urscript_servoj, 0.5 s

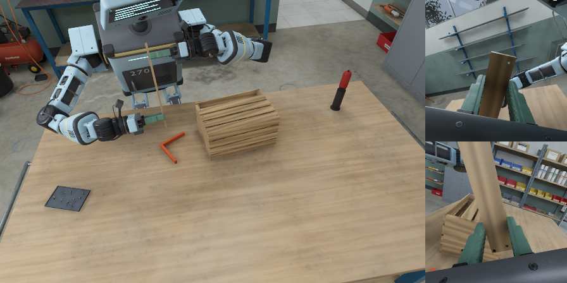R joints 89 39 -59 100 141 -40 -99, 525 -11 246, 0 100 0, 87 0 50, 33. L joints 115 48 -61 122 135 -27 -62, 416 12 436, 1 -100 1, -87 -1 -50, 33. Torso joints 349. Base. Camera 1342 -26 931, -66 17 -73, 30 95 -4
servoj([1.5609, 0.6740, -1.0290, 1.7439, 2.4582, -0.6958, -1.7293]) # right
rq_move(179) # right
servoj([2.0135, 0.8458, -1.0617, 2.1346, 2.3644, -0.4686, -1.0753]) # left
rq_move(179) # left
set_torso([0.349])
set_base([0.000, 0.000, 0.0000])

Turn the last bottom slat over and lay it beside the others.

servoj([1.5595, 0.6764, -1.0276, 1.7463, 2.4582, -0.6964, -1.7290]) # right
rq_move(130) # right
servoj([2.0057, 0.8504, -1.0533, 2.1361, 2.3692, -0.4736, -1.0801]) # left
rq_move(255) # left
